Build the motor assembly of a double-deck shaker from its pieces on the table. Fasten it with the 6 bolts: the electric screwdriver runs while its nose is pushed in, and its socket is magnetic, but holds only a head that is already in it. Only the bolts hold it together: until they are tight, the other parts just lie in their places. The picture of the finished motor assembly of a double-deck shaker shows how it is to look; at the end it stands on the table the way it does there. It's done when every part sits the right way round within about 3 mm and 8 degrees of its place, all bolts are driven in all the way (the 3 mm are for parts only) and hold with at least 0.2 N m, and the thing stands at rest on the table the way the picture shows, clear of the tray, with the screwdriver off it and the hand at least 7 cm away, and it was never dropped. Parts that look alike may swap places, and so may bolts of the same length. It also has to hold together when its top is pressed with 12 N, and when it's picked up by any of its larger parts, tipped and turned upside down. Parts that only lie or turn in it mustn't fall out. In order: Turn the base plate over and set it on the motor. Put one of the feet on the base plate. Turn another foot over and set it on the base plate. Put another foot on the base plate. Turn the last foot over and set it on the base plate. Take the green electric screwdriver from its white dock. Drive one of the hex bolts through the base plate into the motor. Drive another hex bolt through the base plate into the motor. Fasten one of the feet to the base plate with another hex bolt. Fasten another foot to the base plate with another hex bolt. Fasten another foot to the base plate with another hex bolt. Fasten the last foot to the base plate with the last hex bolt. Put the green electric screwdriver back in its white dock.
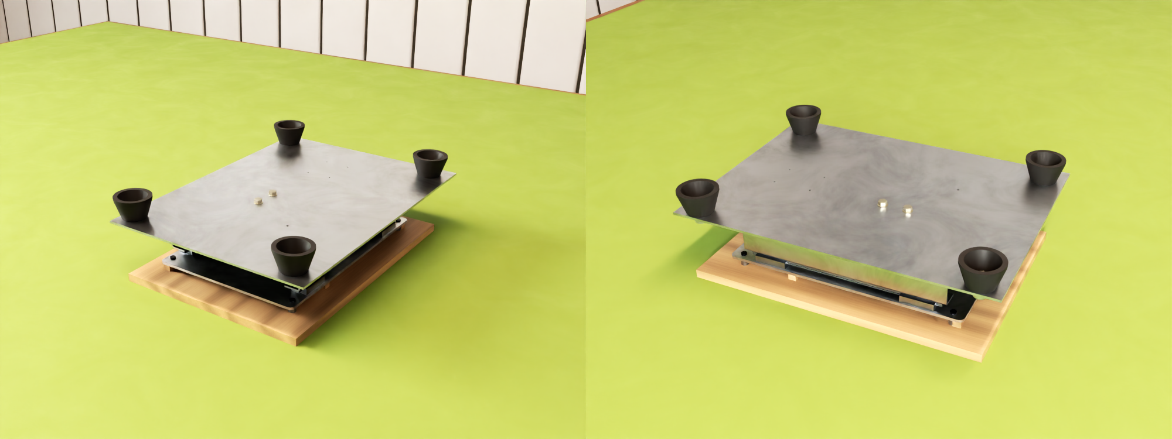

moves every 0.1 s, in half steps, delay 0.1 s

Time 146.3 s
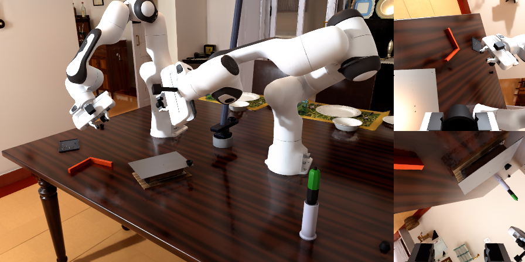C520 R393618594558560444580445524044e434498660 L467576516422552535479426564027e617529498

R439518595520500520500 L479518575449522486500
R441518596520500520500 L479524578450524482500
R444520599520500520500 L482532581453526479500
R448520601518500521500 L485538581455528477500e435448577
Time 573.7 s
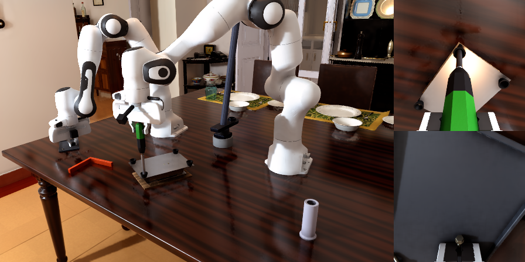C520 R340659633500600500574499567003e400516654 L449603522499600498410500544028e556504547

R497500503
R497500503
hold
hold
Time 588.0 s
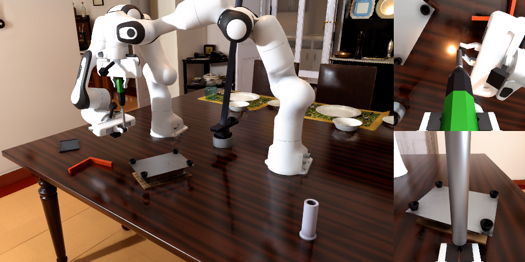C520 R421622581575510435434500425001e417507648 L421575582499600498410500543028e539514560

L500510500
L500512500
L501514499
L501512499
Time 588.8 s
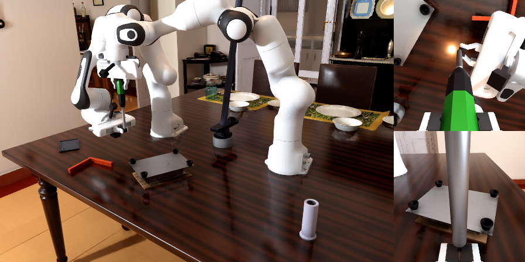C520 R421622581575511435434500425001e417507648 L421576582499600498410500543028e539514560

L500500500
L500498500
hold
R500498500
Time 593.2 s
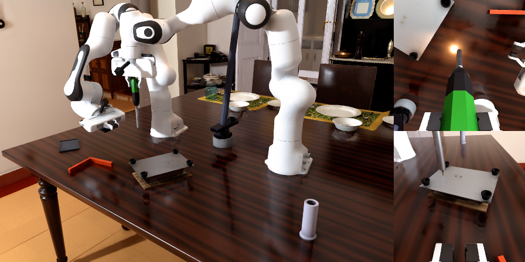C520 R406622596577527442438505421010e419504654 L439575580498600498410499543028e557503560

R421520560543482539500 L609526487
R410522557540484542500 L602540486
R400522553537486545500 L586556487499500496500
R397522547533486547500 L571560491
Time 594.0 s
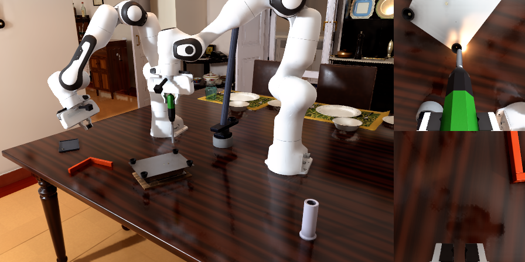C520 R367632617548586485448514416010e422502657 L474592575499600497410500543028e585496565

R385534510514490551500
R387534506511492551500
R404544503507492544500
R425554502506494534500
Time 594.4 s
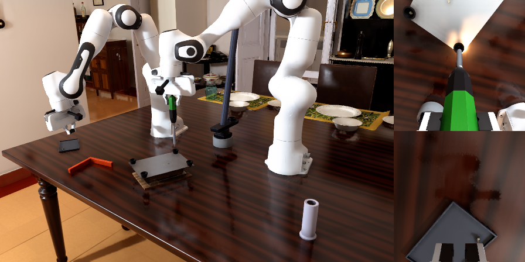C520 R344638621517599497450506413010e415507652 L475593575499600497410501544028e585496565

R456556502504496521500
R482544499
R497528497
R501512499
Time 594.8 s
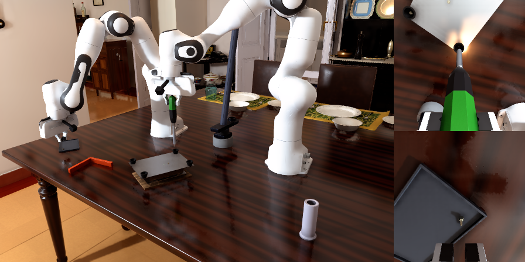C520 R333648621501600500453501412010e407513646 L475593575499600497410501544028e585496565

hold
hold
hold
hold
hold
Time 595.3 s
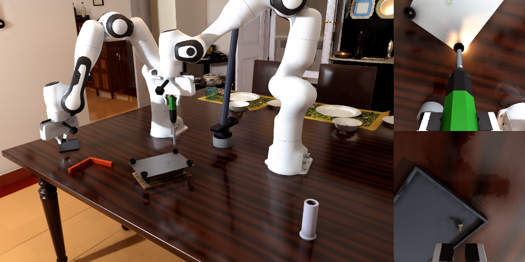C520 R333650621501600500453500412010e407514645 L474593575500600497410501544028e585496565

hold
hold
hold
hold
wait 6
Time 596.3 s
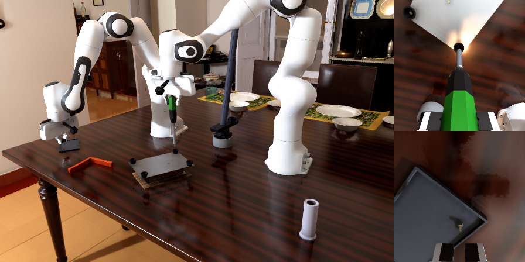C520 R333650621501600500453500412010e407514645 L475593575500600497410501544028e585496565

hold
hold
hold
hold
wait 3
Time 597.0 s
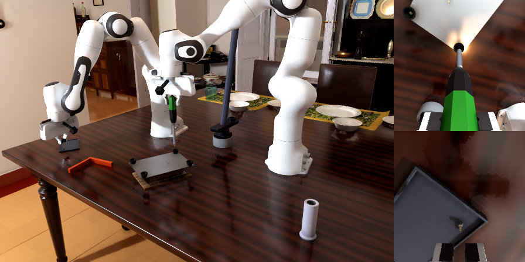C520 R333650621501600500453500412010e407514645 L474593575500600497410501544028e585496565

hold
hold
hold
hold
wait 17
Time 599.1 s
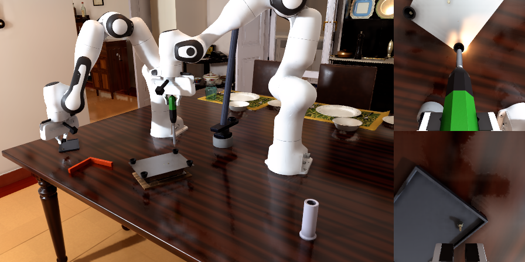C520 R333650621501600500453500412010e407514645 L474593575500600497410501544028e585496565

hold
hold
hold
hold
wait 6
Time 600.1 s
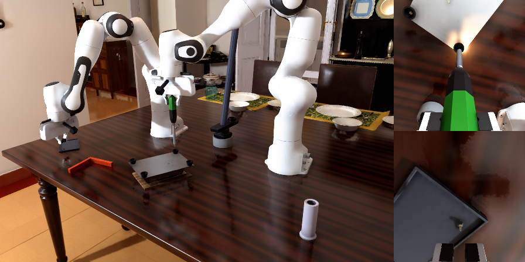C520 R333650621501600500453500412010e407514645 L474593575500600497410501544028e585496565

hold
hold
hold
hold
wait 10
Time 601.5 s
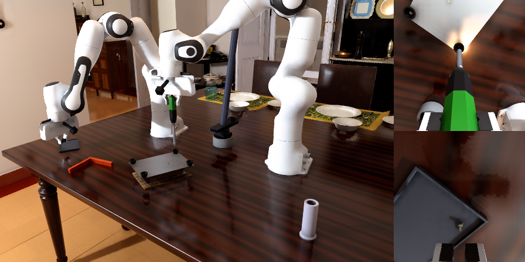C520 R333650621501600500453500412010e407514645 L474593575500600497410501544028e585496565

hold
hold
hold
hold
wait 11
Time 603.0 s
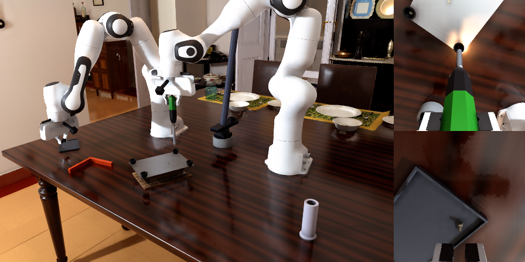C520 R333650621501600500453500412010e407514645 L475593575500600497410501544028e585496565

hold
hold
hold
hold
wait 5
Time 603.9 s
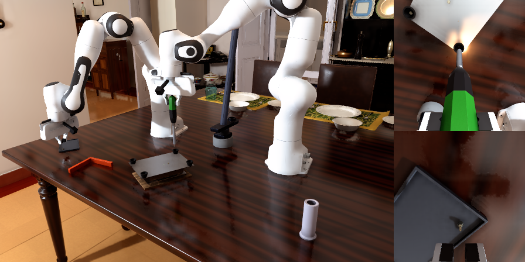C520 R333650621501600500453500412010e407514645 L474593575500600497410501544028e585496565

hold
hold
hold
hold
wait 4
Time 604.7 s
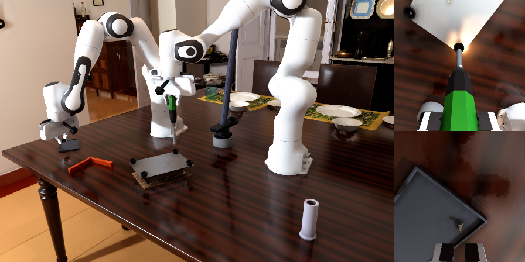C520 R333650621501600500453500412010e407514645 L474593575500600497410501544028e585496565

hold
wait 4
L501508499
L503520500
L503528500
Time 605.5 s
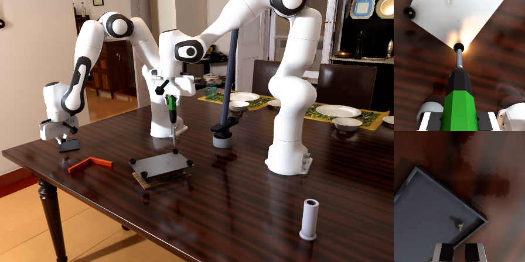C520 R333650621501600500453500412010e407514645 L475593575499600497410501544028e585496565

L501526501
L500518500
hold
hold
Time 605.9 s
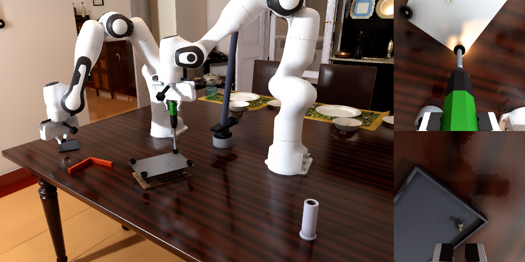C520 R333650621501600500453500412010e407514645 L475599575500600497410501544028e582496564

L500500500
hold
L500502500
hold
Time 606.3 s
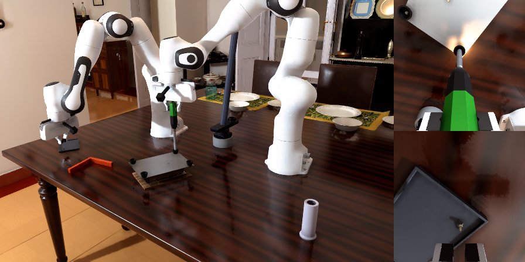C520 R333650621501600500453500412010e407514645 L475599575500600497410501544028e582496564

L499500501
L499500501
L500502500
hold
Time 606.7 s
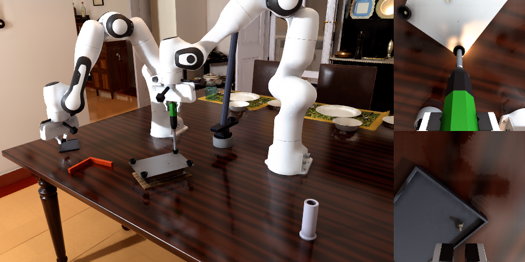C520 R333650621501600500453500412010e407514645 L475600575500600497410501544028e582496564

L500502500
L500502500
L500502500
L500500500
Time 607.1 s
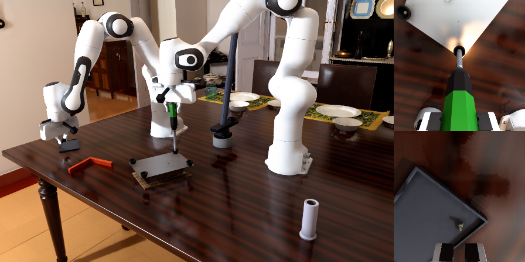C520 R333650621501600500453500412010e407514645 L475601575500600497410501544028e581496564

hold
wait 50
R500506500
R497518500 L499500501
R499530501
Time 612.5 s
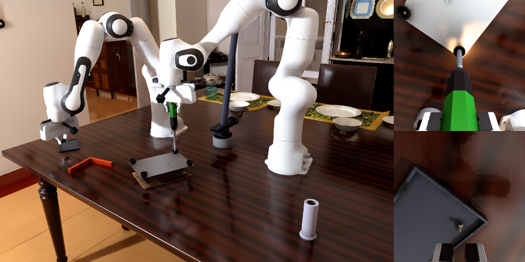C520 R333651621501600500453500412010e407514645 L475601575499600497410501544028e581496564

R499534501 L500500503
R499528501 L501500501
R500520500
R500512500 L500500500
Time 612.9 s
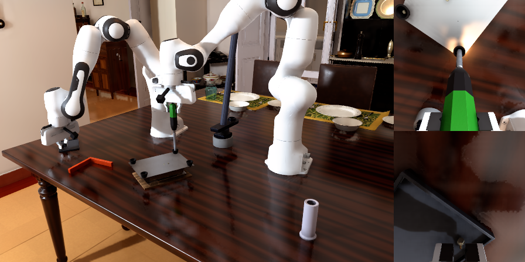C520 R333657621501600500453500412010e403518643 L475601576499600497410501544028e581496564

R500510500 L500500500
R500508500 L499500499
R501506499 L497500497
L499500496
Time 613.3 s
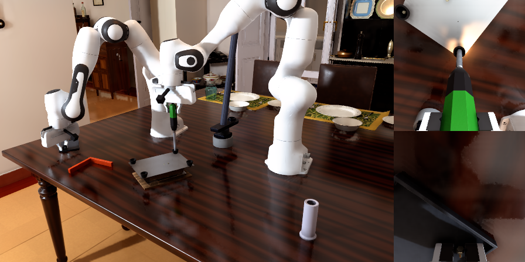C520 R333659621501600500453500412010e401520643 L475601576500600497410501544028e581496564

R500502500
L504500499
L504500501
R500500500500500500490 L504500504
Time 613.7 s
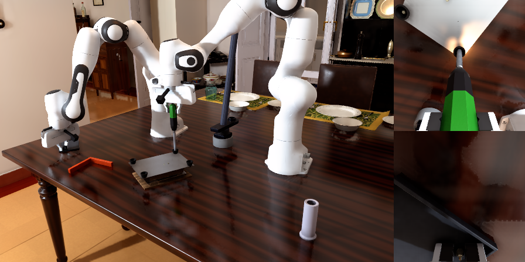C520 R333659621501600500453500412010e401520643 L475601575499600498410500543028e581496564

L501500504
L499500504
L497500503
R503500503 L496500501
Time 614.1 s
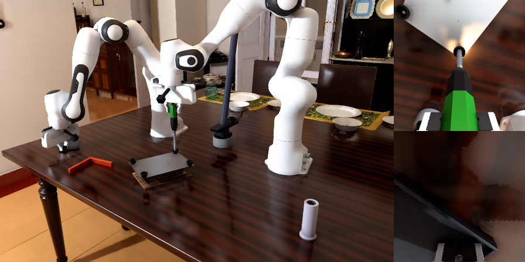C520 R333659621501600500453500412006e401520643 L475601576499600497410501543028e581496564

R510498507 L496500499
R516496510 L497500497
R517496511 L500502497
R513500507 L503504500
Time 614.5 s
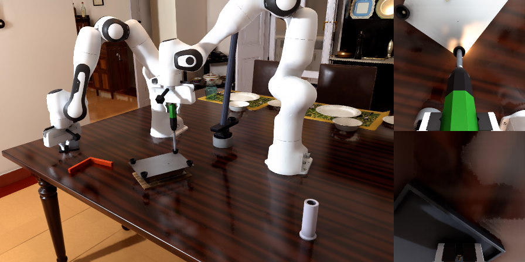C520 R335659622500600500453500412006e402519643 L474601576500600497410501544028e580496564

R507502504 L503506500
L501508499
R500502500 L500510500
L500510500
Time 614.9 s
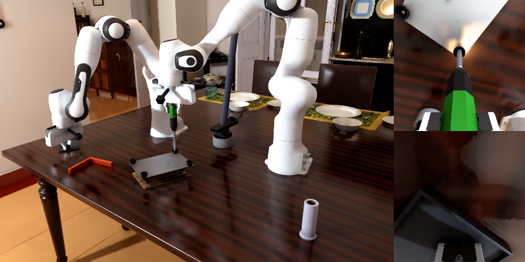C520 R337659623501600500453500412006e403518644 L475602576500600497410501544028e580496564

R500502500
R500500500500500500514 L501508499
R500502500500500500504
hold
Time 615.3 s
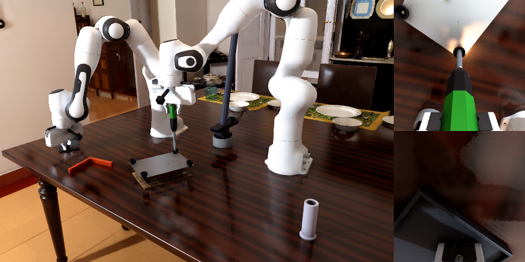C520 R337659623501600500453500412010e402518644 L475602576500600497410501544028e580496564

hold
R497500503 L503508500
R494498503
R490498504500502500500 L501508501
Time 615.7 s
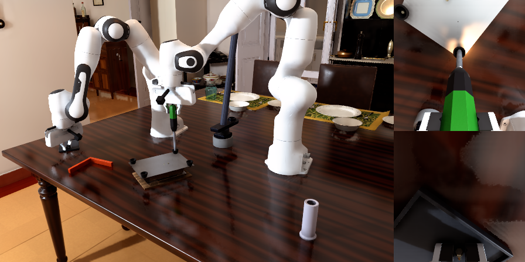C520 R336659623501600500453500412010e402519644 L475602576500600497410501543028e580496564

R489500506 L500508500
R487500507500502500500
R489500506
R492500503 L500510500
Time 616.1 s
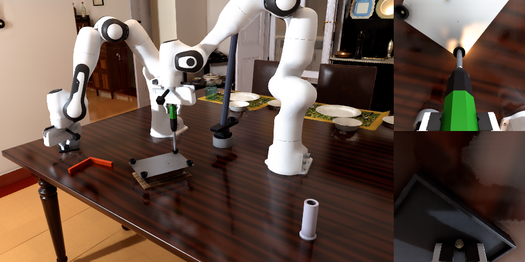C520 R334659625501600500452500412010e401519644 L475602576500600497410501544028e580496564

hold
hold
R500500500
R500500500500500500497
